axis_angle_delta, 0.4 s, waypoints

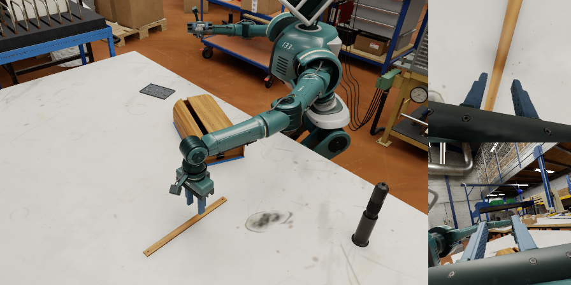R 441 -168 1088, 1 91 41, 100 -1 0, 40. L 496 609 816, -1 0 -100, 63 -78 0, 40. Base. Camera 510 1323 1586, -7 -80 -60, -100 8 1

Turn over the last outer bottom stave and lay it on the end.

right position: 0.0 0.0 0.0
left position: 0.1 0.6 -3.9; rotation: 0.48 -0.87 0.13 0.5; gripper: 3.9
